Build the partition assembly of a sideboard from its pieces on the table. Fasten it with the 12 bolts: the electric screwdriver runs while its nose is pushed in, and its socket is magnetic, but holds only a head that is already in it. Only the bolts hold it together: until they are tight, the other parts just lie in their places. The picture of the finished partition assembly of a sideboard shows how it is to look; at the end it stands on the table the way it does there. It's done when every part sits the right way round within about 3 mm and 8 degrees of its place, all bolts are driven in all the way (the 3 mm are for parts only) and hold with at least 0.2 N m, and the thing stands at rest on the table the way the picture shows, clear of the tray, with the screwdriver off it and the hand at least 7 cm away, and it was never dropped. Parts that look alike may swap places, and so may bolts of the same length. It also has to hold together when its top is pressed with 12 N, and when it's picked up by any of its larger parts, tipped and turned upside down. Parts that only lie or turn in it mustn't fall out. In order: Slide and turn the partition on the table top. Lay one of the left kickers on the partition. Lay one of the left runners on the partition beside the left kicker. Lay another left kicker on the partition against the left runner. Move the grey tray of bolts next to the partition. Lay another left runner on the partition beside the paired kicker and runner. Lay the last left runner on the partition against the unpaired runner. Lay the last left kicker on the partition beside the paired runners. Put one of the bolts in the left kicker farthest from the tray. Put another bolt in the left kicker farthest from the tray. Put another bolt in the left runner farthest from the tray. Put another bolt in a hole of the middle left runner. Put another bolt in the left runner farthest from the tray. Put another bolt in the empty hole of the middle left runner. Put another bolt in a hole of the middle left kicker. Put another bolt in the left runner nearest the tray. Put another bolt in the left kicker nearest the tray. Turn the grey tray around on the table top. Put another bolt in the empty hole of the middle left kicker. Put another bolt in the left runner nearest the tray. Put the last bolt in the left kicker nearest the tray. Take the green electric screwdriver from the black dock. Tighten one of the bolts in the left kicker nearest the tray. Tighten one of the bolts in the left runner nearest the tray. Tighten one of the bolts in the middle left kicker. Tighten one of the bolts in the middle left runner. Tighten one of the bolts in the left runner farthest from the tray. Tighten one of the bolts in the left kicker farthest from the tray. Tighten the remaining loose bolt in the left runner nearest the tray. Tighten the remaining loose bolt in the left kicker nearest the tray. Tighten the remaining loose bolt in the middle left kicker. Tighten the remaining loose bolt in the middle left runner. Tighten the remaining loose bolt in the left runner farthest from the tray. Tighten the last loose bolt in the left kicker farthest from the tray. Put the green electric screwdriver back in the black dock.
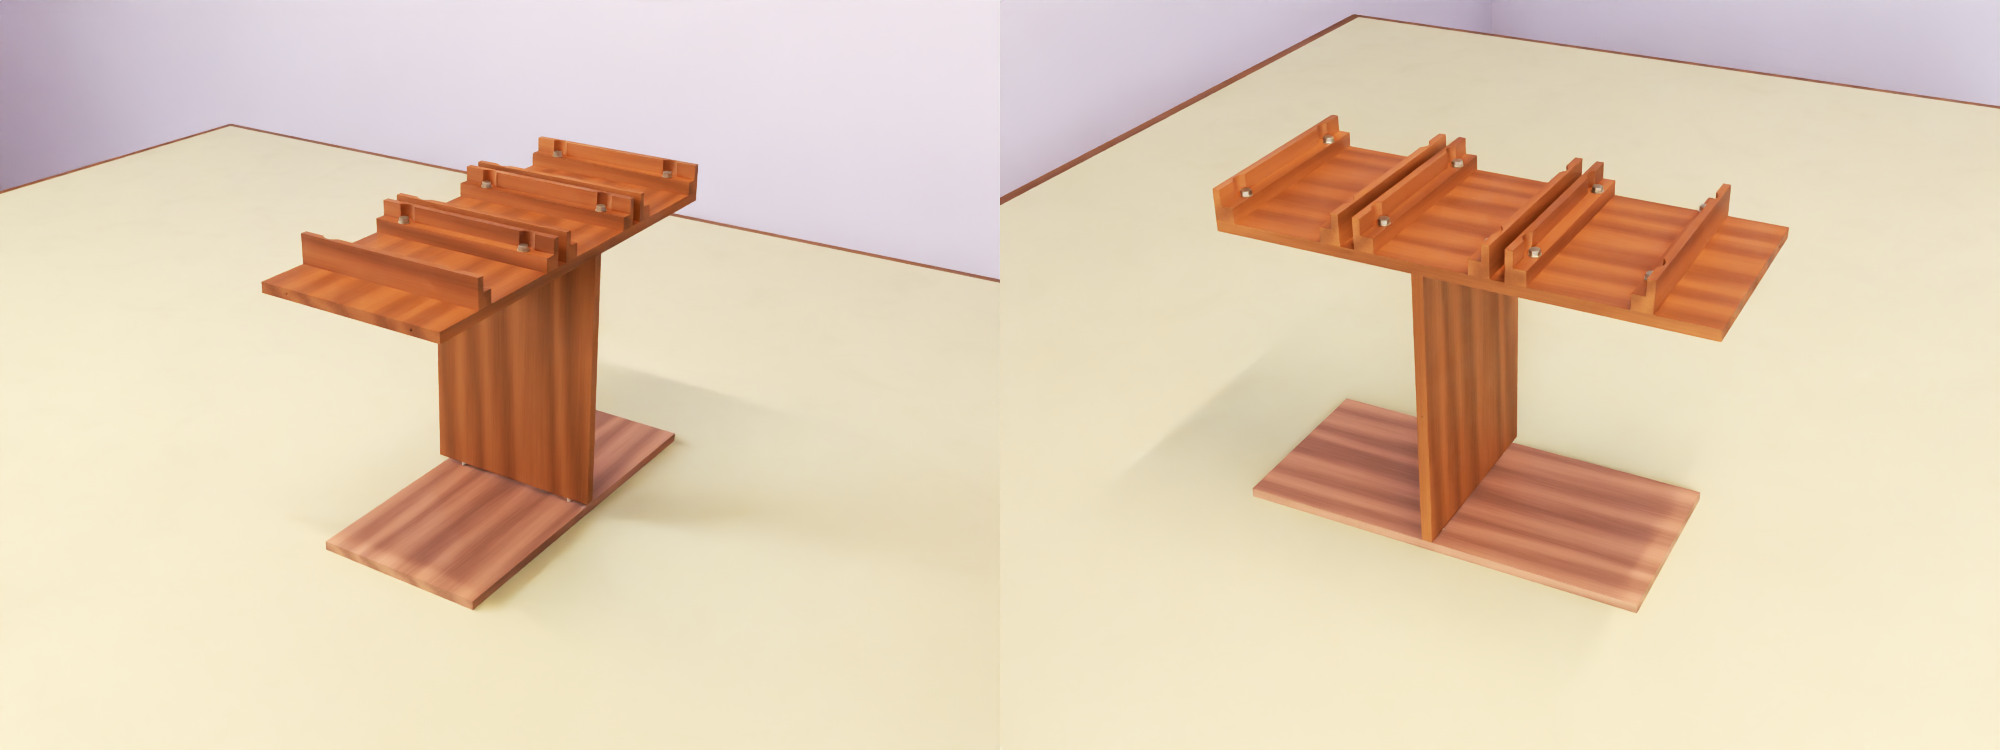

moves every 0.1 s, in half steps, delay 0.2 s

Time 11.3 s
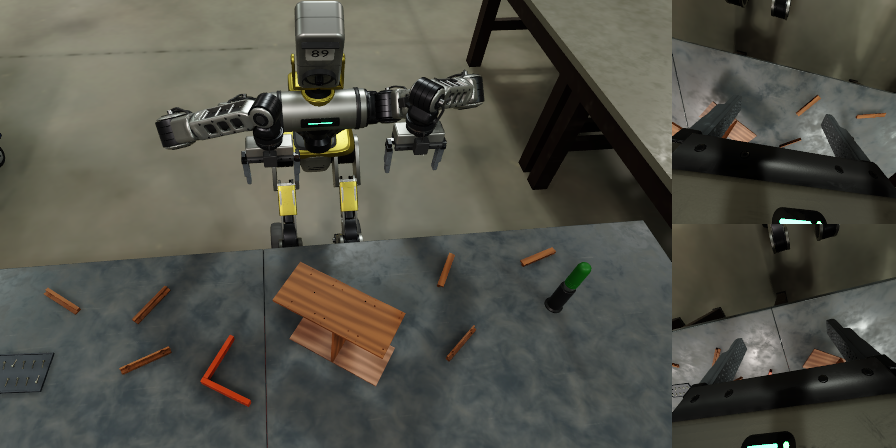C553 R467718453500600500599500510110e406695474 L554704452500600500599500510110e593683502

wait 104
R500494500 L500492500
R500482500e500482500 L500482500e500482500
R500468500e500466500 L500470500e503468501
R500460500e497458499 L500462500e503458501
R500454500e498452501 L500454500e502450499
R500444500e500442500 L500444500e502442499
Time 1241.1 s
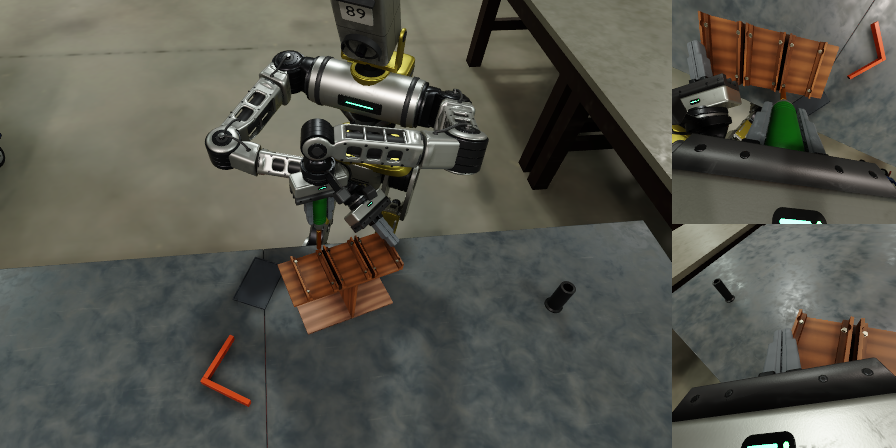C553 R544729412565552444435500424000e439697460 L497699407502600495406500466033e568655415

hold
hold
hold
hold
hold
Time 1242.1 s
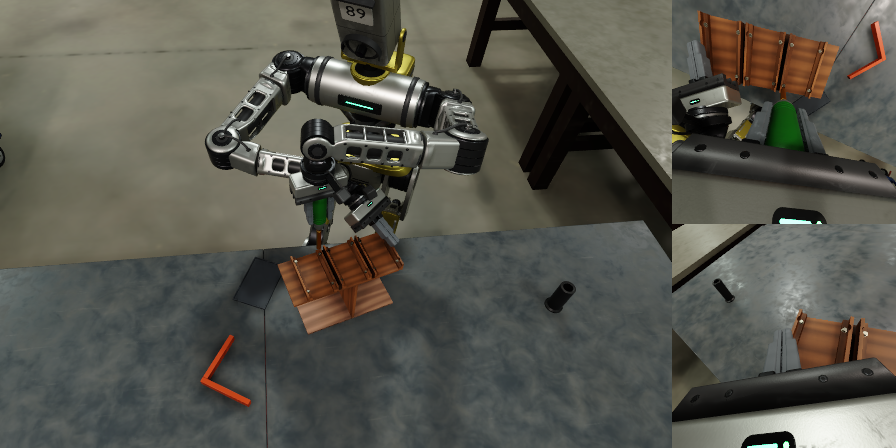C553 R544729412565552444435500424000e439697460 L497699407502600495406500466033e568655415

hold
hold
hold
hold
hold
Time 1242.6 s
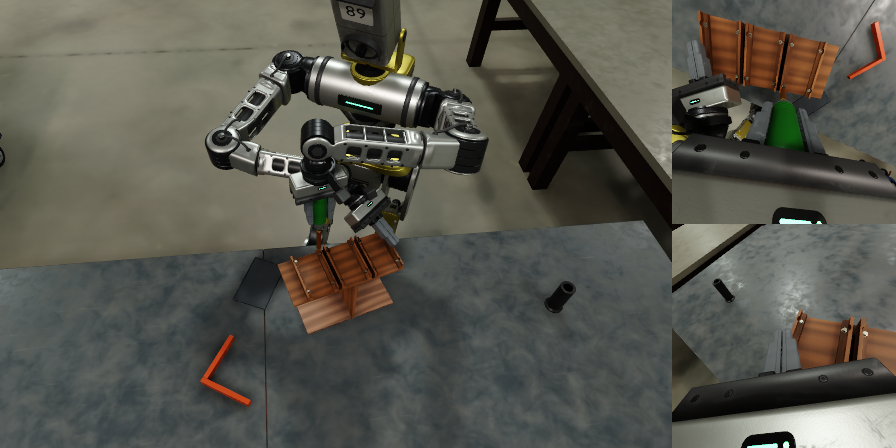C553 R544729412565552444435500424000e439697460 L497699407502600495406500466033e568655415

hold
hold
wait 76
L498492501
L497486504
L495478509
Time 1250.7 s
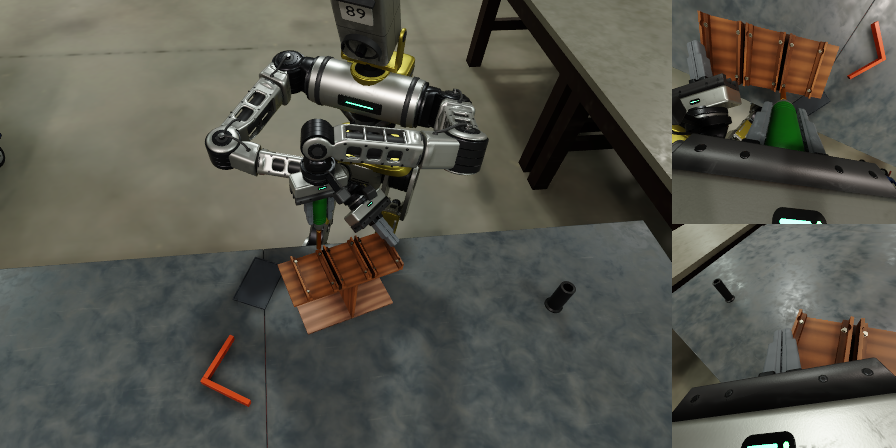C553 R544729412565552444435500424000e439697460 L497699407502600495406500466033e568655415

L493470510
L495472509
L498480505
L499490503
hold
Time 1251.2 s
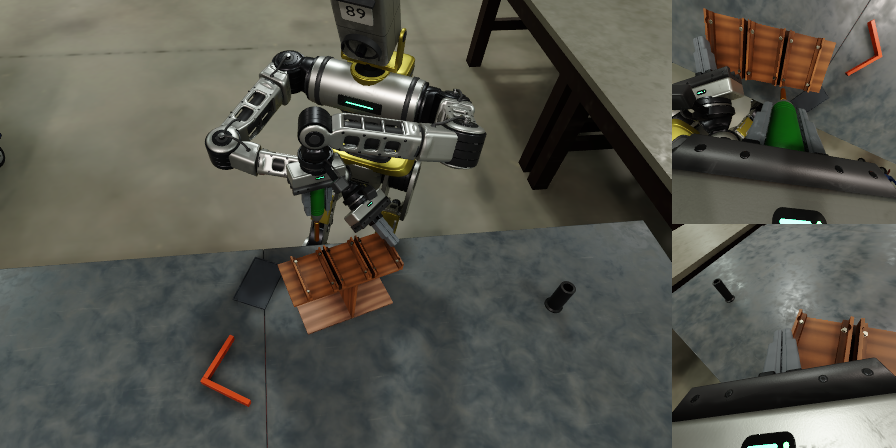C553 R544729412565552444435500424000e439697460 L496694409502600495406500466033e566652416

hold
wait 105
L501502497
L502506495
L502514490
L504524485
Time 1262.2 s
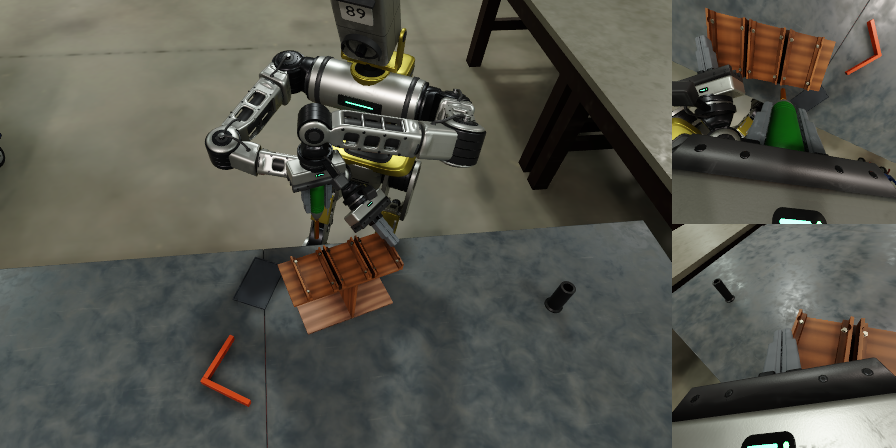C553 R544729412565552444435500424000e439697460 L496693409502600495406500466033e566652417

L508528483
L508524483
L505518487
L501512493
L500506496
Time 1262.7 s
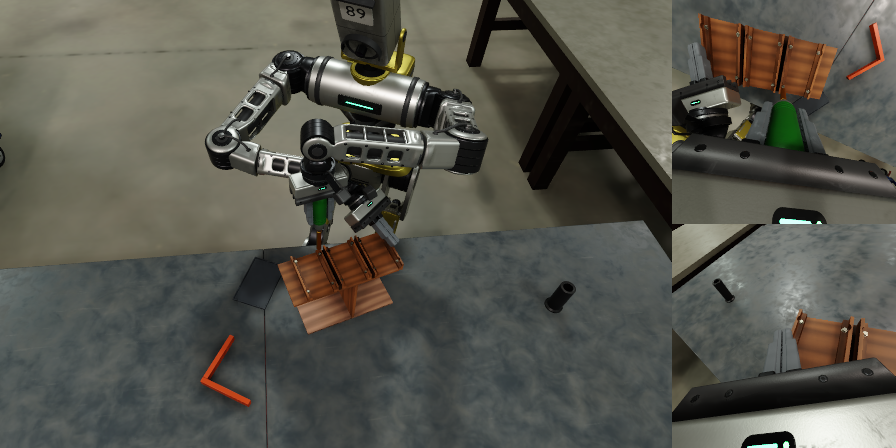C553 R544729412565552444435500424000e439697460 L497699405502600495406500466033e567655415

L499504498
L500504500
L501504502
L500504500
hold
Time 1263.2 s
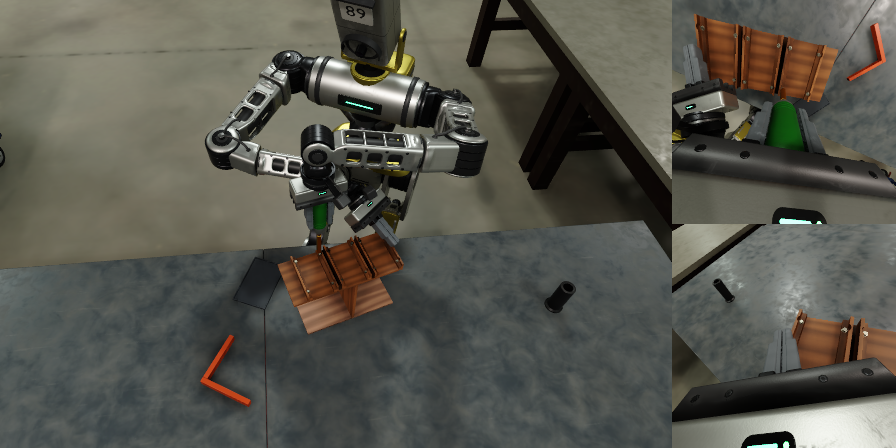C553 R544729412565552444435500424000e439697460 L497701405502600495406500466033e568656414

hold
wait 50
L502500499
hold
L500502500
L500502500
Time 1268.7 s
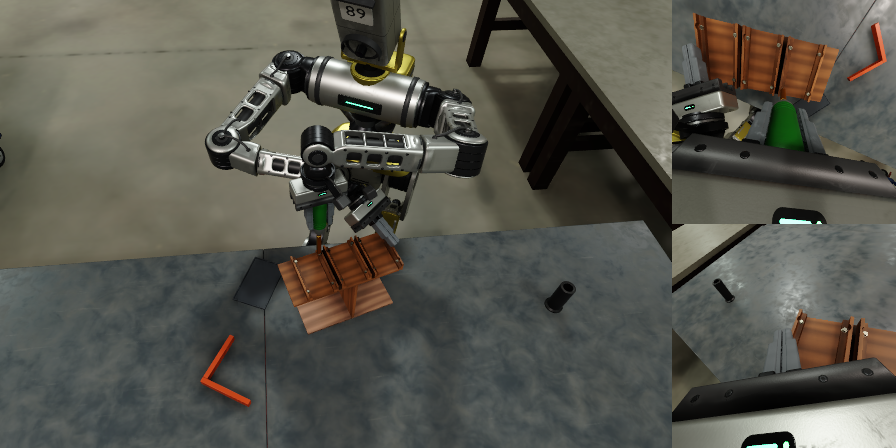C553 R544729412565552444435500424000e439697460 L497702405502600495406500466033e568656414

hold
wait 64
L500500500
L500502500
L502504499
L502504499
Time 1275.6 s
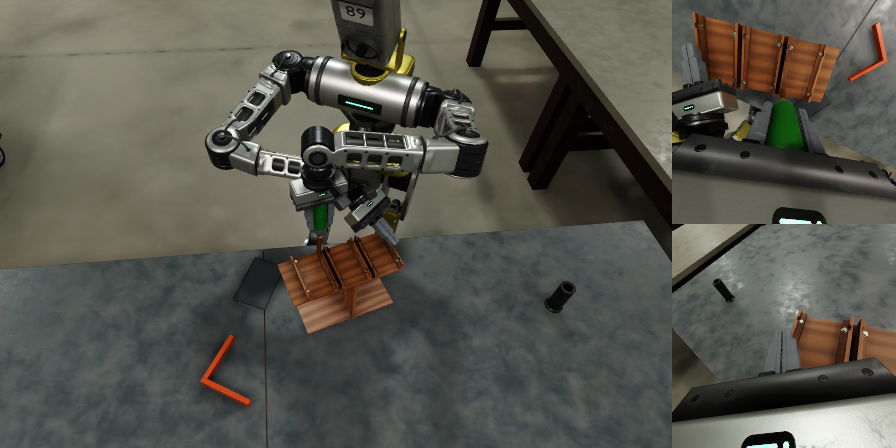C553 R544729412565552444435500424000e439697460 L497703405502600495406500466033e568656414

L501504497
L501506497
L501506497
L499508498
hold
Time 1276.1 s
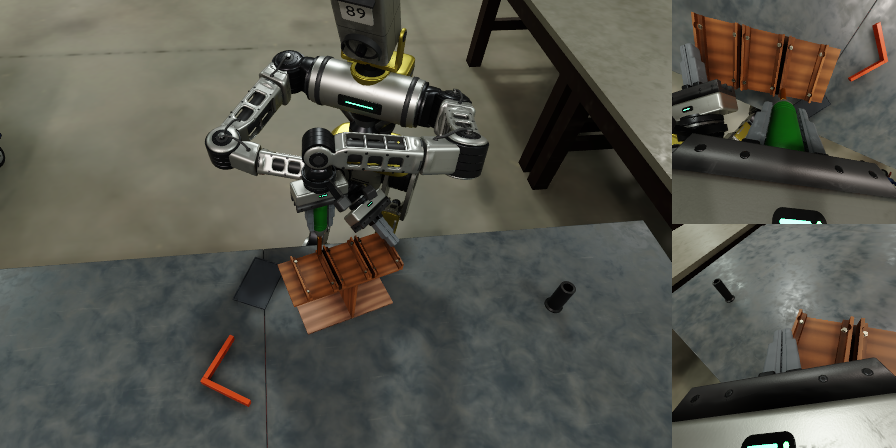C553 R544729412565552444435500424000e439697460 L498703405501600495406500466033e568657414

hold
hold
L501508497
hold
hold
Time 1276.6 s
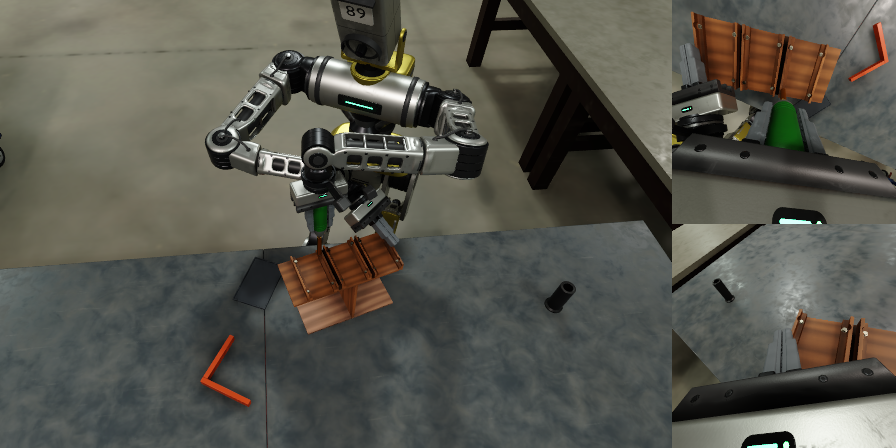C553 R544729412565552444435500424000e439697460 L498704405502600495406500466033e568657414

hold
hold
hold
hold
hold
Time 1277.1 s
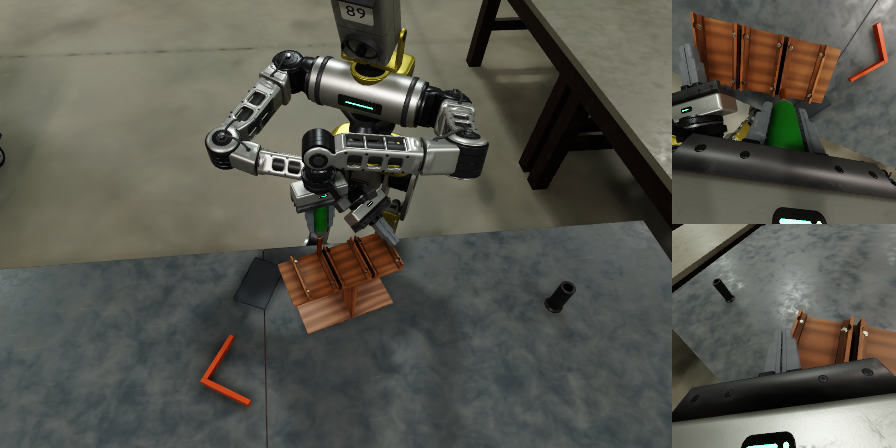C553 R544729412565552444435500424000e439697460 L498704405501600495406500466033e568657414

L499508498
L501510497
hold
hold
hold
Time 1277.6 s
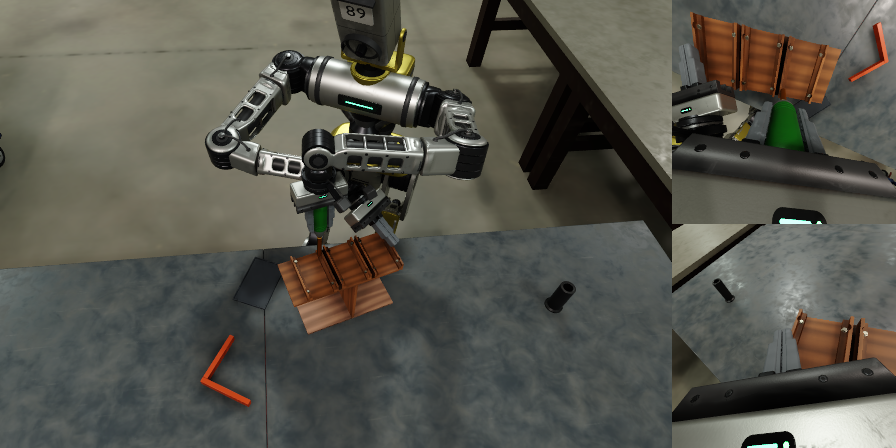C553 R544729412565552444435500424000e439697460 L498704405501600495406500466033e568657414

L502508499
hold
hold
L501510497
hold
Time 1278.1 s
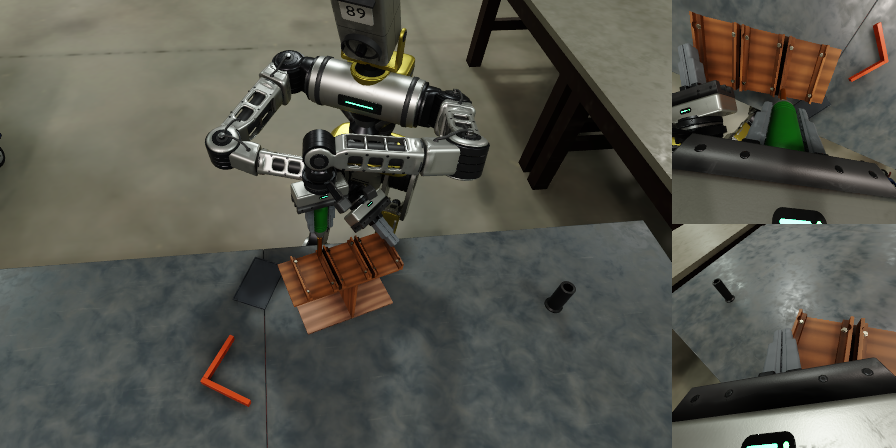C553 R544729412565552444435500424000e439697460 L498704405501600495406499466033e569657414

L500510500
L500510500
hold
hold
hold
